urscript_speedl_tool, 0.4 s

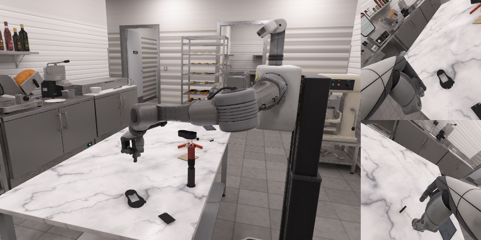R 178 457 1993, -1 100 0, -78 -1 62, 30, tips 13 18 134, 17 82 135, 7 47 79, -11 43 71. L -180 394 922, -1 100 0, 62 0 -79, 0, tips 22 -47 87, 19 -51 134, 7 -47 80, -11 -43 71. Base. Camera 1424, 0 24 97, 100 0 0

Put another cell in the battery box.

speedl(in_tool([-0.081, 0.066, 0.166, -0.01, 0.01, 0.39]), a=5) # right
rq_move(186) # right
set_thumb([0.000, -0.030, 0.005]) # right
set_index([-0.005, 0.031, 0.006]) # right
set_middle([0.000, 0.000, 0.001]) # right
set_ring([0.000, 0.000, 0.005]) # right
speedl(in_tool([0.000, 0.000, 0.000, 0.00, 0.00, 0.00]), a=5) # left
rq_move(255) # left
set_thumb([0.000, 0.000, 0.000]) # left
set_index([0.000, 0.000, 0.000]) # left
set_middle([0.000, 0.000, 0.000]) # left
set_ring([0.000, 0.000, 0.000]) # left
set_base([0.000, 0.000, 0.000])
